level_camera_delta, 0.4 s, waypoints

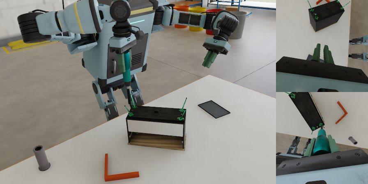R -71 337 830, -1 100 1, -47 0 -88, 36. L 291 431 1019, -52 77 -38, -59 0 80, 12. Base. Camera 716, -3 48 88, 100 7 0

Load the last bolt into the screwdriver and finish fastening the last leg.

R498526501499500500464 L500500500
